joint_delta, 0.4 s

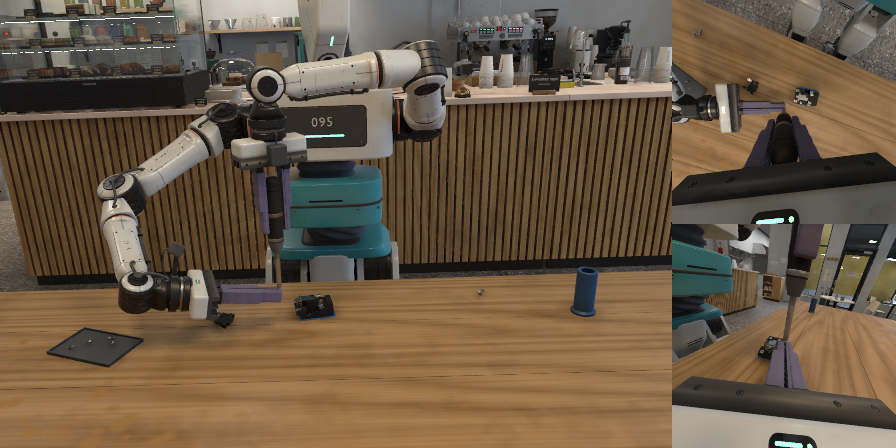R joints 59 44 -82 70 -25 79 -109, 427 -93 70, -33 92 -20, 94 34 0, 2. L joints 117 -4 -102 74 -60 86 -76, 424 -82 216, -1 -1 -100, -50 86 0, 31. Torso joints 285. Base. Camera 1406 72 552, -94 -4 -33, -3 100 -4

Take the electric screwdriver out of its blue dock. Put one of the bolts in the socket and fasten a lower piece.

R500500501500503502499501 L498501497508495493505490 B500500500
